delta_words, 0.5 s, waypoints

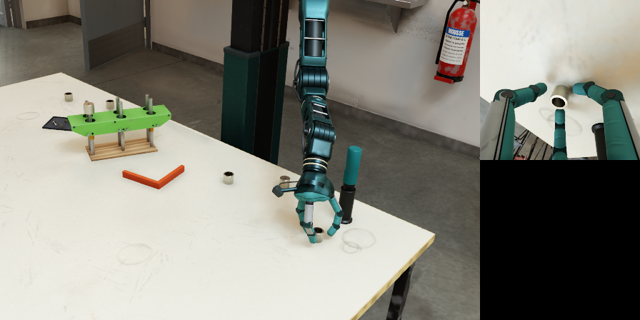R 235 789 1141, 15 96 -22, 44 13 89, 50, tips 0 -34 153, 29 16 152, -28 16 152. Base. Camera 1572, 2 46 89, 100 -5 0

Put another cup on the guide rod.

R right 0 close 28t500514500i490494500m511493500 B500500500
